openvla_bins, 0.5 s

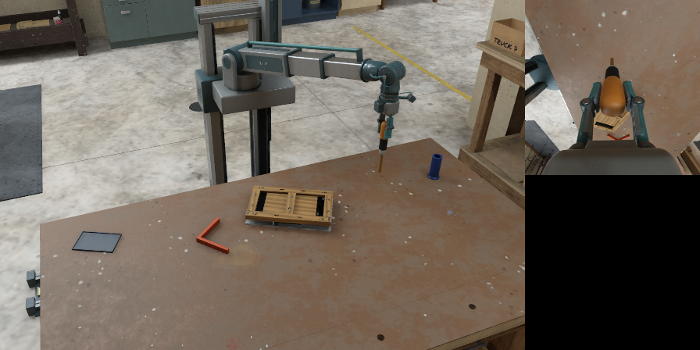R 444 -158 1857, 2 83 56, 34 52 -78, 34. Base. Camera 1209, -2 -83 -56

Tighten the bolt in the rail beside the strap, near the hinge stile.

42 159 102 128 128 128 0 128 128 128
